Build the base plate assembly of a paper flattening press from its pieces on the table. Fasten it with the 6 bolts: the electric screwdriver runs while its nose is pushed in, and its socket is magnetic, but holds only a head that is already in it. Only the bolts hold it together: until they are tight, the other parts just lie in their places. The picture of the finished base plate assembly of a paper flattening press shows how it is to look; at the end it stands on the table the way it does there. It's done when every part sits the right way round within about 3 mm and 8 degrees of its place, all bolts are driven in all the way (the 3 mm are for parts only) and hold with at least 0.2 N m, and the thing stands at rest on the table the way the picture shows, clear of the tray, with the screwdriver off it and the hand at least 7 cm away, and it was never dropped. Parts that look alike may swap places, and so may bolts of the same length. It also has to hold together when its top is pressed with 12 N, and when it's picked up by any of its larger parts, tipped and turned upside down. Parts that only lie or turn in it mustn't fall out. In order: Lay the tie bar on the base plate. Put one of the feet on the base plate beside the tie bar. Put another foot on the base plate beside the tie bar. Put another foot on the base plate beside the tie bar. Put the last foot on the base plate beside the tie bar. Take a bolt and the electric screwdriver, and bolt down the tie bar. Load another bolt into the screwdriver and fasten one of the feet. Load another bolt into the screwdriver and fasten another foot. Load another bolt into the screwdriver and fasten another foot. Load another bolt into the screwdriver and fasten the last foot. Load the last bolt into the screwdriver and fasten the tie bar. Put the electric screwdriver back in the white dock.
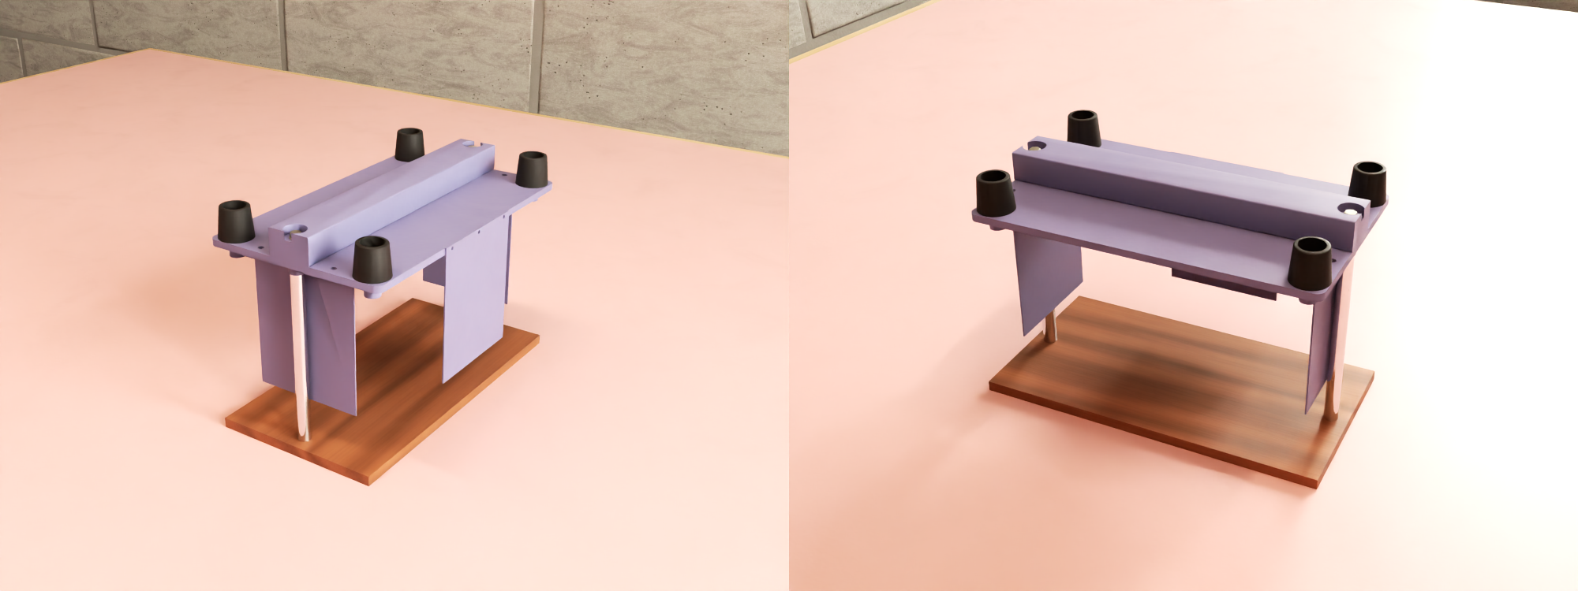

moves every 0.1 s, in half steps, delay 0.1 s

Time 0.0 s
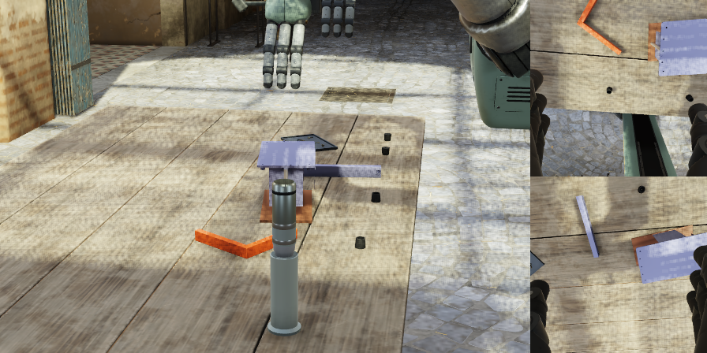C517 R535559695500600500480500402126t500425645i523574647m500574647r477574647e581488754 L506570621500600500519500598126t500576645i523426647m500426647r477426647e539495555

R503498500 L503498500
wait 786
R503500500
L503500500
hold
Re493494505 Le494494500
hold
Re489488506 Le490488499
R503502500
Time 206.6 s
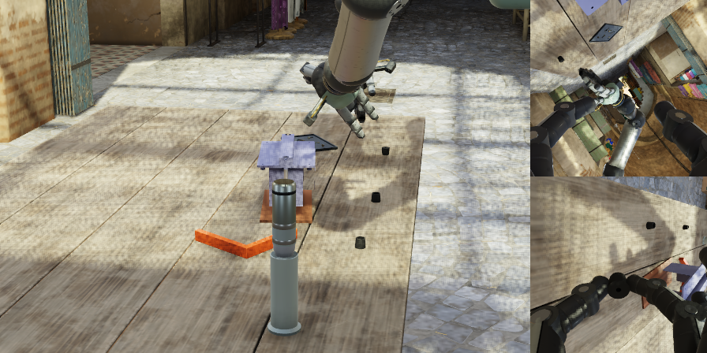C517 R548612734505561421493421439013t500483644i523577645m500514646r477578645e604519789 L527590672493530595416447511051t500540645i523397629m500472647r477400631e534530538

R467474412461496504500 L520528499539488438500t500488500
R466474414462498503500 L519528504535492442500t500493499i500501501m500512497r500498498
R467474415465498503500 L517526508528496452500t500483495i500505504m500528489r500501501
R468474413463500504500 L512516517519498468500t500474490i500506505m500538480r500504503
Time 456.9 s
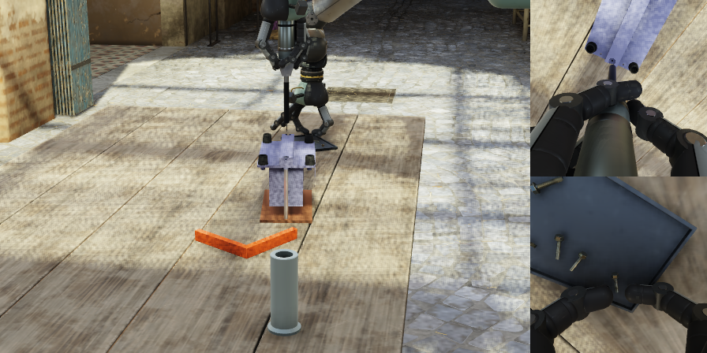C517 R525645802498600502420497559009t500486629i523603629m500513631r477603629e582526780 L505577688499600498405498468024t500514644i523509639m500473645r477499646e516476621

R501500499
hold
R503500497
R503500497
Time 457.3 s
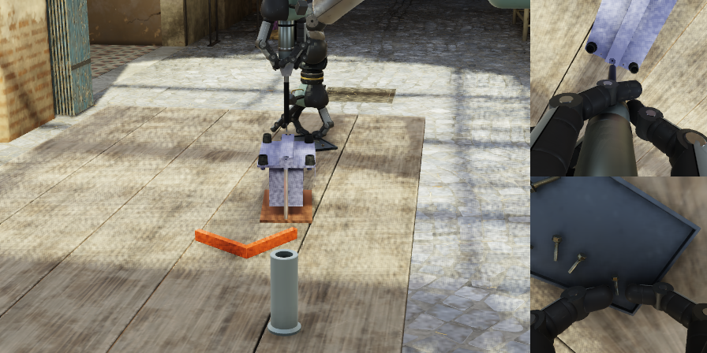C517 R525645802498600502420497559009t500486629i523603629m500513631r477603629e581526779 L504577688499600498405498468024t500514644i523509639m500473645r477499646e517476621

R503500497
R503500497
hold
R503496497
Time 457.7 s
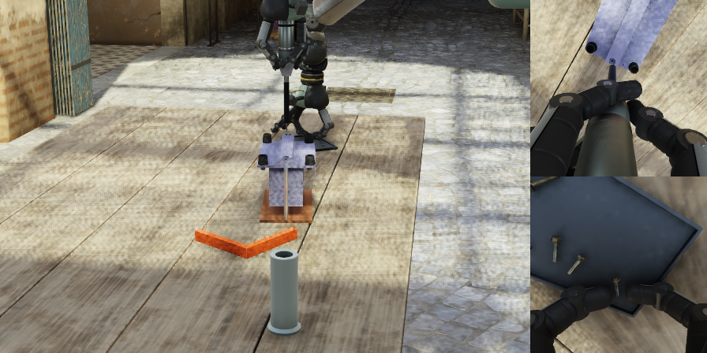C517 R525646802498600502420497559009t500486629i523603629m500513631r477603629e581527779 L505577688499600498405498468024t500514644i523509639m500473645r477499646e517476621

hold
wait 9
Rt500503500m500497500
Rt500505500m500495500
Rm500495500
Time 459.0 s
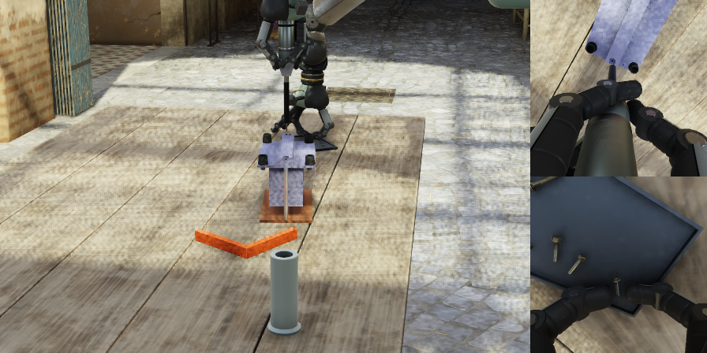C517 R525646802498600502420497559005t500488629i523603629m500511631r477603629e581527779 L505577688499600498405498468024t500514644i523509639m500473645r477499646e517476621

Rt500504500m500495500
Rt500504500m500495500
hold
Rt500500499i500499501m500498499
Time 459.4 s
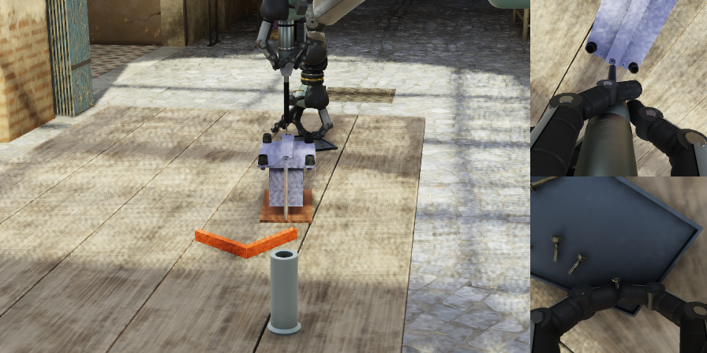C517 R525646802498600502420497559000t500492629i523603629m500506631r477603629e581527779 L504577688499600498405498468024t500514644i523509639m500473645r477499646e516476621

Rt500502498i500497502m500495497r500497503
R501498499i500495505m500494496r500494505
Rt500504498i500494505m500493496
Rt500504497i500494505m500492495r500494505
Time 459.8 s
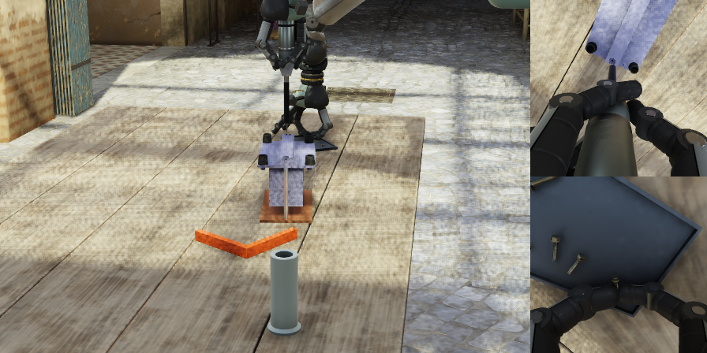C517 R525646802498600502420497559000t500491629i523599633m500506631r477598633e581527779 L505577688499600498405498468024t500514644i523509639m500473645r477499646e517476621

Rt500505497i500494505r500494505
Ri500494505r500493505
Ri500493505r500493505
Ri500495503r500494504
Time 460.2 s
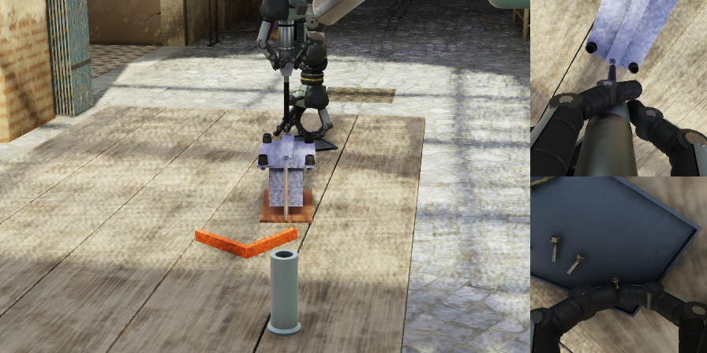C517 R525646802498600502420497559000t500491629i523593637m500506631r477592638e581527779 L505577688499600498405498468024t500514644i523509639m500473645r477499646e517476621

Rr500493504
Ri500496503
Ri500493504r500495503
Ri500494503r500493504 Li500499500
Ri500497502
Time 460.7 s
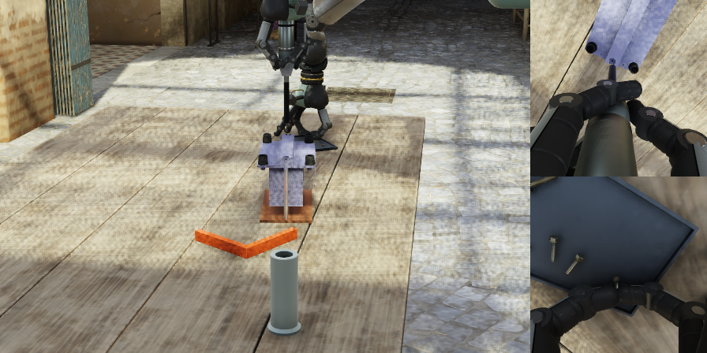C517 R525646802497600503420496559000t500492629i523589640m500505630r477588640e582527779 L505577688499600498405498468024t500514644i523509639m500473645r477499646e517476621

Ri500494503
hold
Ri500495503r500494503 Li500500501
Ri500494504
Rt500503498m500494497r500494503
Ri500498501m500496498r500496502 Li500501500
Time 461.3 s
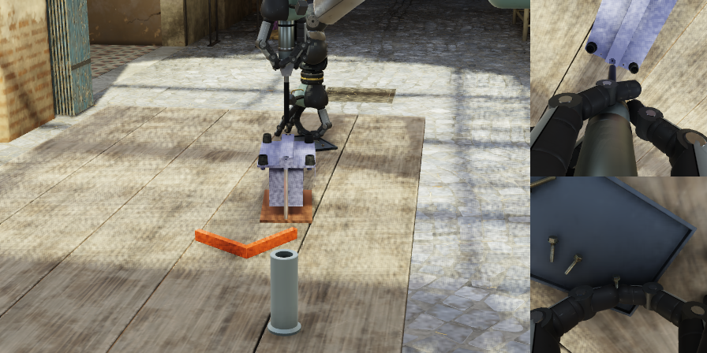C517 R524646802497600503420495559000t500492629i523587641m500505630r477586641e582526780 L505577688499600498405498468024t500514644i523509639m500472645r477499646e517476621

Ri500502499r500499501 Li500501499
Ri500503498r500501500
Rr500501500
Ri500504497
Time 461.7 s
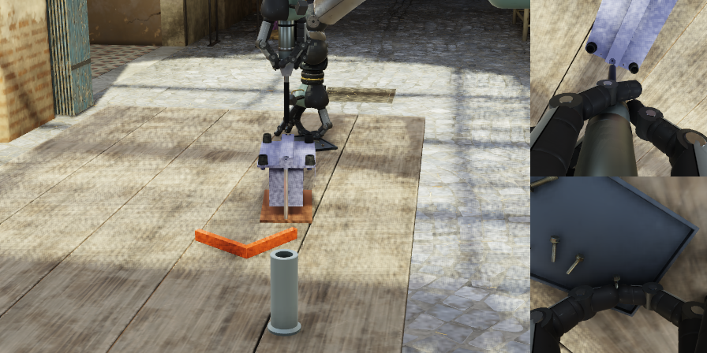C517 R525646802497600503420496559000t500492629i523590640m500505631r477588640e582527780 L505577688499600498405498468024t500514644i523509639m500472645r477499646e517476621

Rr500501499
Rr500502498
Ri500504497
Rr500499500
Rr500499501
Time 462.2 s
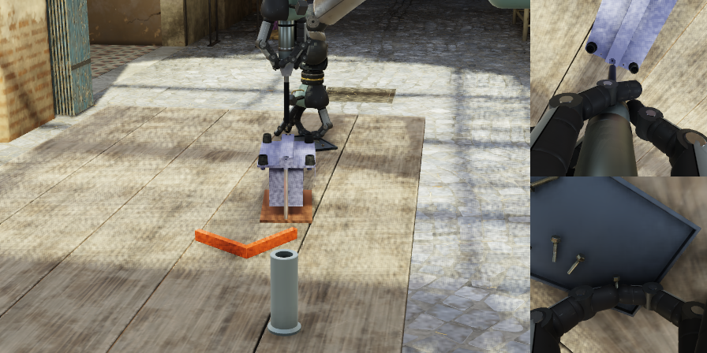C517 R525646802497600503420496559000t500492629i523592638m500505630r477589639e582527779 L505577688499600498405498468024t500514644i523509639m500472645r477499646e517476621

hold
hold
hold
hold
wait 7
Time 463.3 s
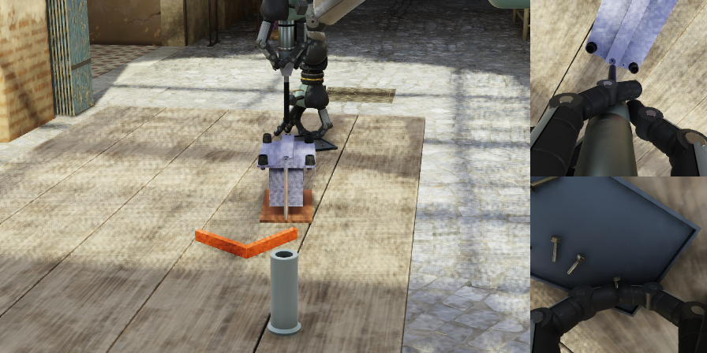C517 R525646802497600503420496559000t500492629i523593638m500505630r477589639e582527779 L505577688499600498405498468024t500514644i523509639m500472645r477499646e517476621

hold
hold
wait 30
Rm500497499
hold
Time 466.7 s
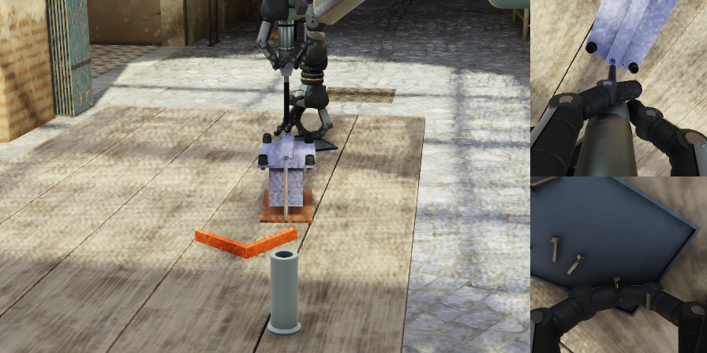C517 R525646802497600503420496559000t500492629i523593637m500505631r477590639e582527779 L505577688499600498405498468024t500514644i523509639m500472645r477499646e517476621

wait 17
Rt500503497
hold
hold
hold
hold
hold
hold
hold
hold
hold
hold
hold
hold
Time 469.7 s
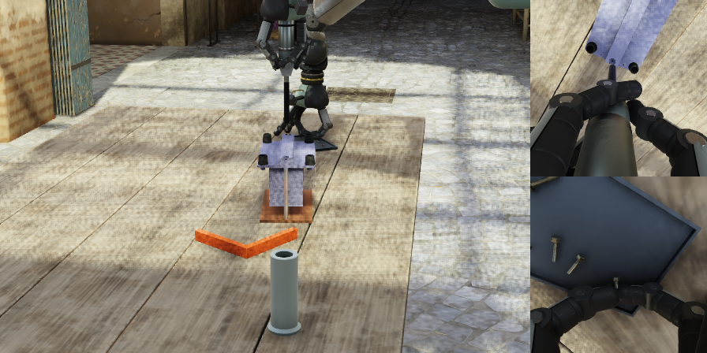C517 R525646802497600503420496559000t500492628i523593637m500505630r477590639e582527779 L505577688499600498405498468024t500514644i523509639m500472645r477499646e517476621

Lr500501499
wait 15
Lr500500501
hold
hold
Lr500501499
hold
hold
hold
hold
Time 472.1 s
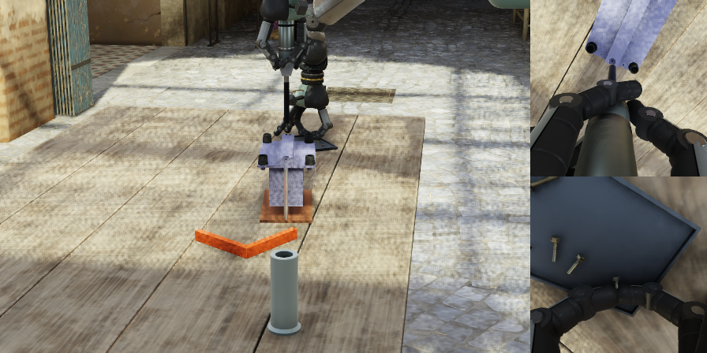C517 R525646802497600503420496559000t500492628i523593637m500505630r477590639e582527779 L505577688499600498405498468024t500514644i523509639m500472645r477499645e517476621

hold
L504500496
Rt500504497 L507502493
L507504493
L504504496
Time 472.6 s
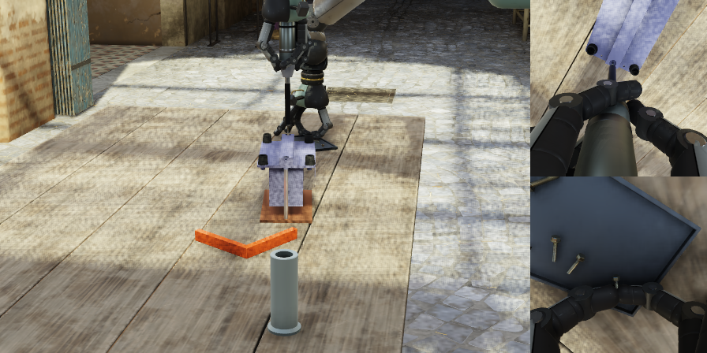C517 R525646802497600503420496559000t500492628i523593637m500505630r477590639e582527779 L505578687499600498405498468024t500514644i523509639m500472645r477499645e516477620

L501504496
Rr500499500 L500500497
hold
hold
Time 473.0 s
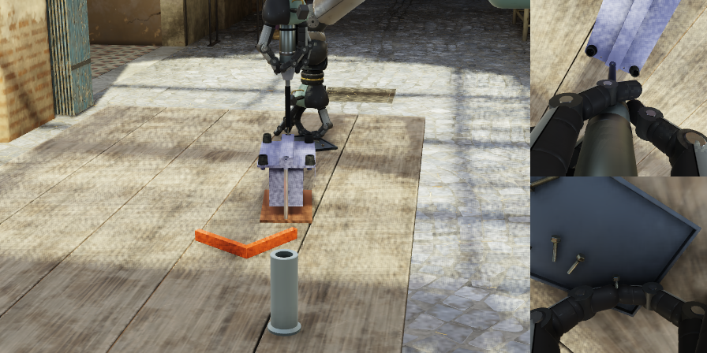C517 R525646802497600503420496559000t500492628i523593637m500505630r477589639e582527779 L505579687499600498405498468024t500514644i523509639m500472645r477499645e516477620

hold
hold
Lr500500501
hold
hold
Lr500501499
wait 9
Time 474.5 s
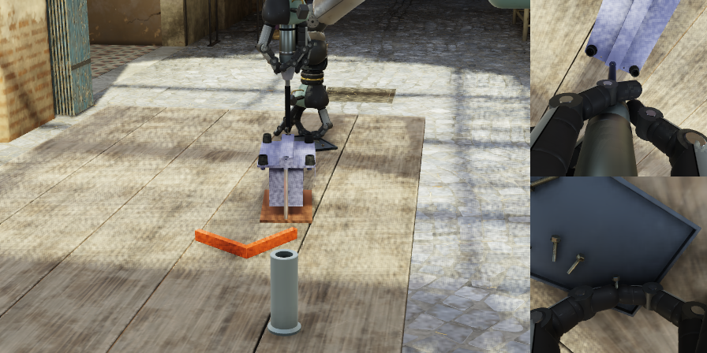C517 R525646802497600502420497559000t500492628i523593637m500505630r477590639e581527779 L505579687499600498405498468024t500514644i523509639m500472645r477499646e516477620

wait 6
Lr500499500
hold
L503498497
L503500497r500501500
L504502498
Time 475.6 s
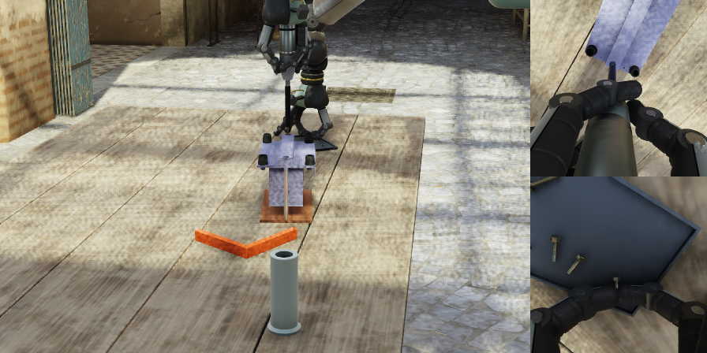C517 R525646802497600502420497559000t500492628i523593637m500505630r477590639e581527779 L505579687499600498405498468024t500514644i523509639m500472645r477499645e516478620

L503502500
L503502500
L503504497
R501496499500500500500 L503496497
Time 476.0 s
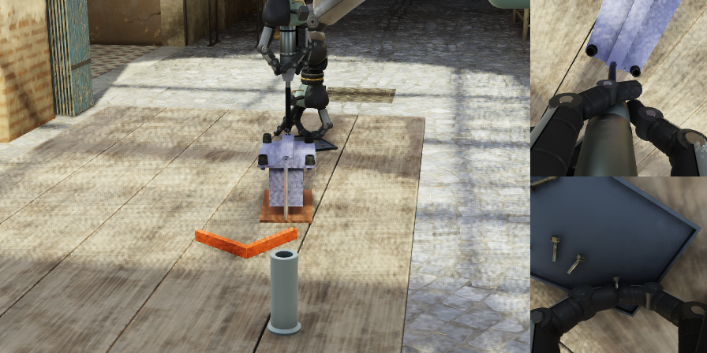C517 R525646802497600502420497559000t500492628i523593637m500505630r477590639e581527779 L505580687499600497405498468024t500514643i523510639m500472645r477499646e516478621

hold
hold
hold
R503498497
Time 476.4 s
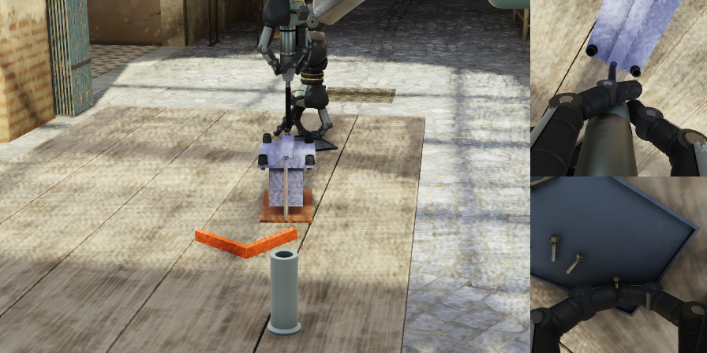C517 R525646802497600503420496559000t500492628i523593637m500505630r477589639e582527779 L505580688499600497405498468024t500514643i523509639m500472645r477499646e516478620

hold
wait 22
L501496496
hold
L501494496
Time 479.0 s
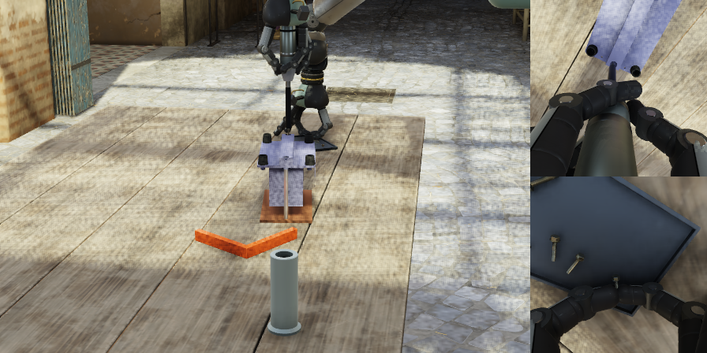C517 R525646802497600503420496559000t500492628i523593637m500505630r477589639e582527779 L505580687499600498405498468024t500514643i523509639m500472645r477499646e516478620

L501494496
L498494496
hold
hold
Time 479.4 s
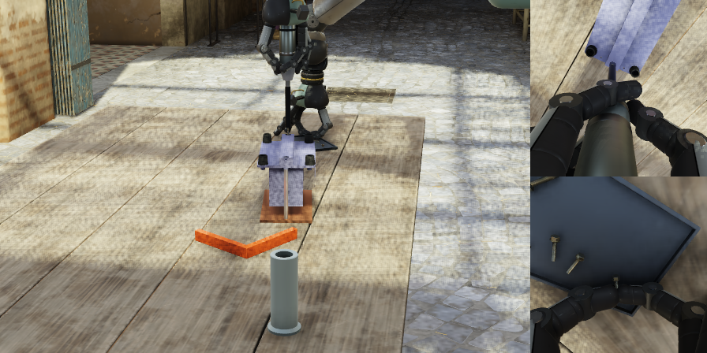C517 R525646802497600503420496559000t500492628i523593637m500505630r477589639e582527779 L505579687499600498405498468024t500514643i523509639m500472645r477499646e516478620

hold
hold
hold
hold
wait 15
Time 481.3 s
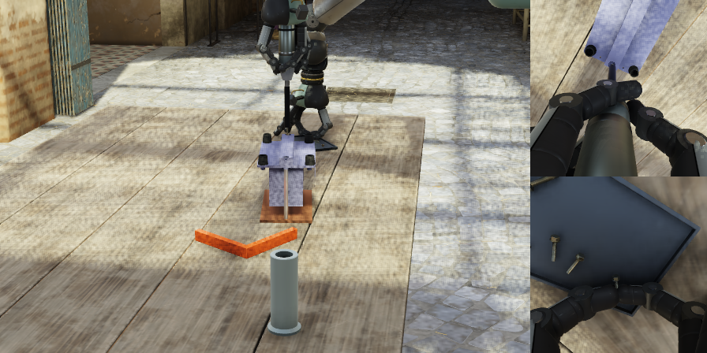C517 R525646802497600503420496559000t500492628i523593637m500505630r477589639e582527779 L505579687499600498405498468024t500514643i523509639m500472645r477499646e516478620

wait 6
L506498497
L506500497
L504502498
L501502499
L503504500
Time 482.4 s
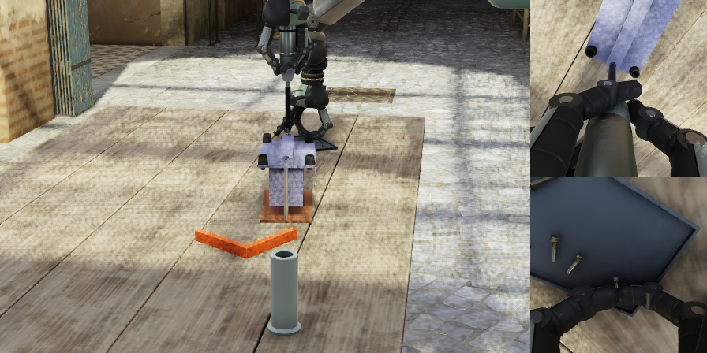C517 R525646802497600503420496559000t500492628i523593637m500505630r477589639e582527779 L505580687499600498405498468024t500514643i523509639m500472645r477499646e516478620

L504504498
L504502496
L504500496
hold
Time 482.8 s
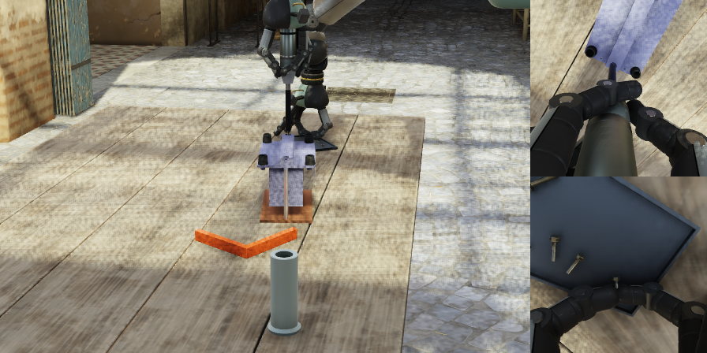C517 R525646802497600503420496559000t500492628i523593637m500505630r477589639e582527779 L505581687499600497405498468024t500514643i523509639m500472645r477499646e516479620

L501500496
L501504496
L501506496
L503504497
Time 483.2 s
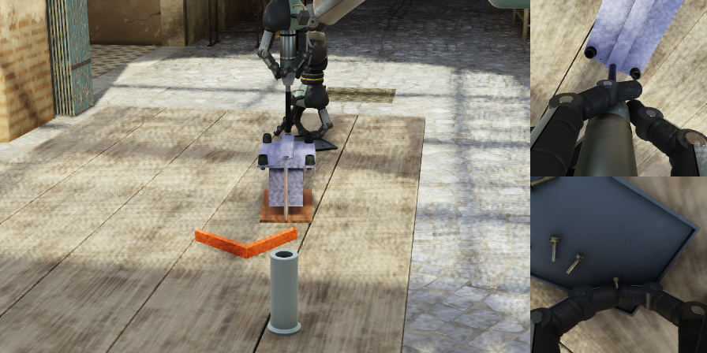C517 R525646802497600503420496559000t500492628i523593637m500505630r477589639e582527779 L505583687499600498405498468024t500514643i523509639m500472645r477499646e516480620

L503496497
hold
hold
hold
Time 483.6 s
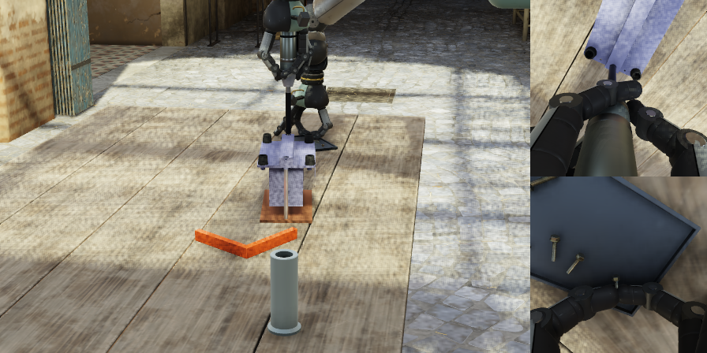C517 R525646802497600503420496559000t500492628i523593637m500505630r477589639e582527779 L505583687499600498405498468024t500514643i523509639m500472645r477499646e516480620

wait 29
L503500497
L501504496
L501508496
L501510496
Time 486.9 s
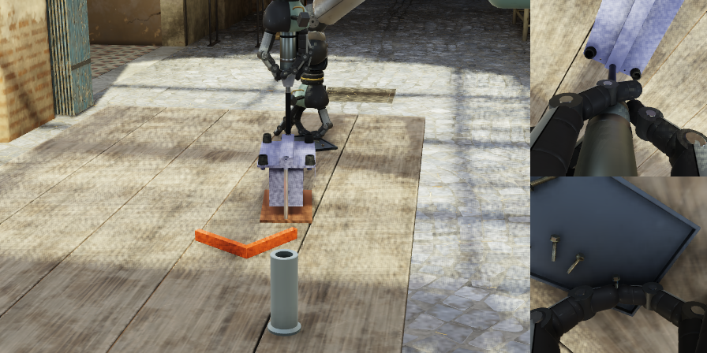C517 R525646802497600503420496559000t500492628i523593637m500505630r477589639e581527779 L505583687499600498405498468024t500514643i523510639m500472645r477499646e515480620

hold
L503506497
L503506497
L503508497
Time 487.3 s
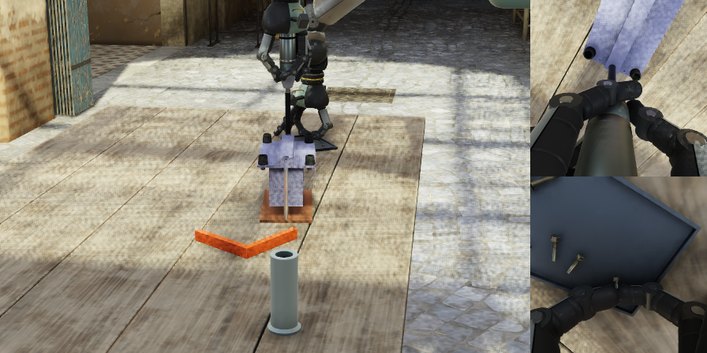C517 R525646802497600503420496559000t500492628i523593637m500505630r477589639e581527779 L505584687499600498405498468024t500514643i523510639m500472645r477499646e515480620

hold
hold
hold
L503508497
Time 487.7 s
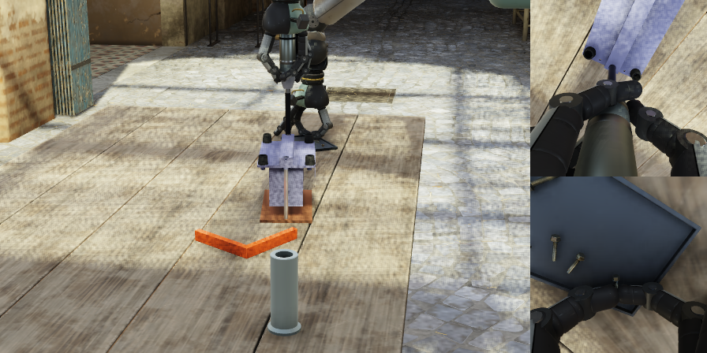C517 R525646802497600503420496559000t500492628i523593637m500505630r477589639e581527779 L505584687499600498405498468024t500514643i523510639m500472645r477499646e515481620

hold
hold
hold
L503508497
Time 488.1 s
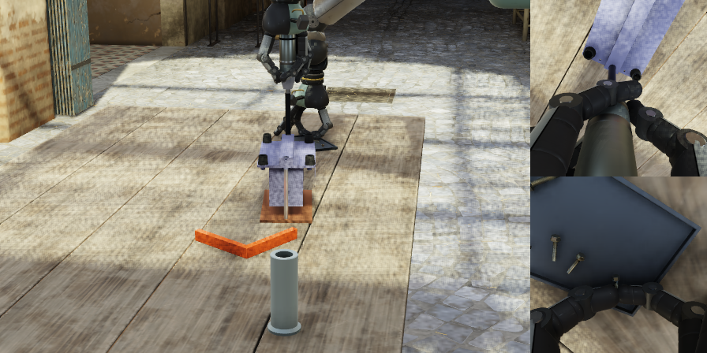C517 R525646802497600503420496559000t500492628i523593637m500505630r477589639e581527779 L505584687499600498405498468024t500514643i523510639m500472645r477499646e515481621

hold
hold
hold
L503508497
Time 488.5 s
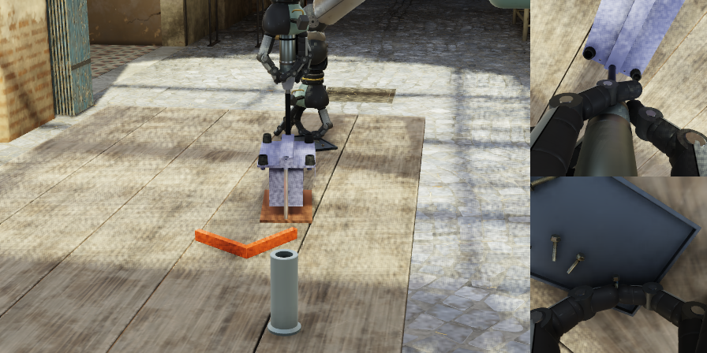C517 R525646802497600503420496559000t500492628i523593637m500505630r477589639e581527779 L505584687499600498405498468024t500514643i523510639m500472645r477499646e515481621

hold
hold
L504508496
hold
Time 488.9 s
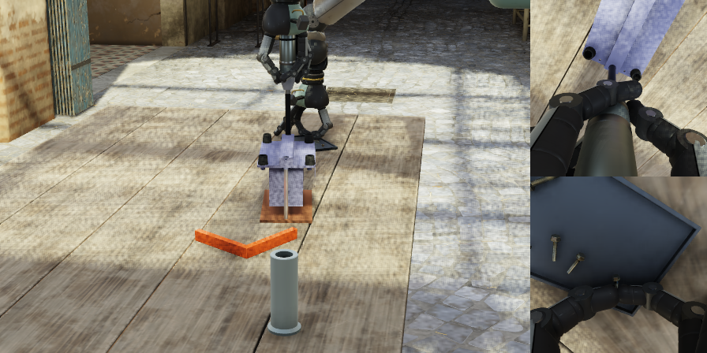C517 R525646802497600503420496559000t500492628i523593637m500505630r477589639e581527779 L505584687499600498405498468024t500514643i523510639m500472645r477499646e515481621

L503508497
hold
L503508497
hold
